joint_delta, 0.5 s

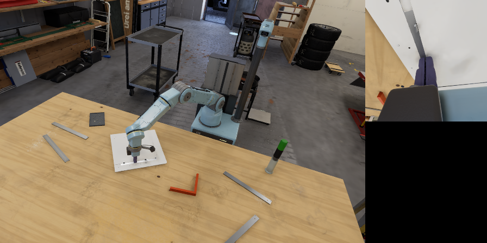R joints 25 59 -3 65 -16 67 6, 650 -293 782, 0 0 -100, -79 -62 0, 1. Torso joints 429. Base. Camera 1409 123 1691, -79 -19 -58, -32 94 12

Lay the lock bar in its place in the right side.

R503501502497501504496514
